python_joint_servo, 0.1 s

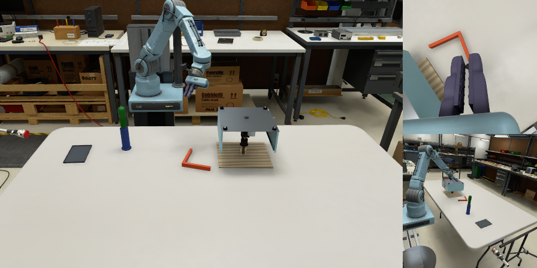R joints -54 31 -20 103 -71 50 -81, 571 241 284, 66 -38 -65, -50 -87 0, 6. Torso joints 513. Base. Camera 1883 246 811, -87 4 -49, 4 100 1
arm.servo_j([-0.942, 0.534, -0.354, 1.805, -1.241, 0.864, -1.421])
arm.gripper.move(0.006)
torso.move(0.513)
base.move(0.000, 0.000, 0.000)

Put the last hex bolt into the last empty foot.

arm.servo_j([-1.039, 0.558, -0.372, 1.830, -1.388, 0.797, -1.295])
arm.gripper.move(0.000)
